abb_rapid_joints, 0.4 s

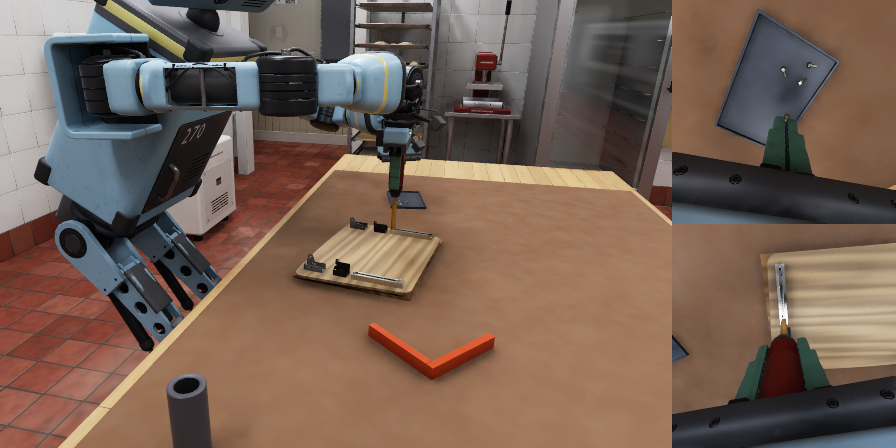R joints 123 9 -93 74 93 -88 65, 562 -9 136, 0 0 -100, -1 -100 0, 30. L joints 86 44 -55 94 65 -104 -22, 537 297 44, -2 6 -100, -89 -45 -1, 2. Torso joints 368. Base. Camera 662 -1072 426, -20 92 -35, 98 22 2
T_ROB_R: MoveAbsJ [122.7,8.9,-93.3,74.0,93.3,-88.0,65.4], vmax, fine, tool0;
T_ROB_R: g_MoveTo 30.5;
T_ROB_L: MoveAbsJ [85.8,43.5,-55.4,94.2,64.5,-103.8,-22.2], vmax, fine, tool0;
T_ROB_L: g_MoveTo 1.5;
Set_torso [367.5];
Set_base [0.0,0.0,0.0];

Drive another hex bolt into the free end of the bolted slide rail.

T_ROB_R: MoveAbsJ [122.1,8.9,-93.6,74.0,92.9,-87.5,65.5], vmax, fine, tool0;
T_ROB_R: g_MoveTo 0.3;
T_ROB_L: MoveAbsJ [83.1,42.0,-53.0,106.8,64.5,-100.0,-6.0], vmax, fine, tool0;
T_ROB_L: g_MoveTo 0.0;
Set_torso [366.6];
Set_base [0.0,-0.1,0.0];
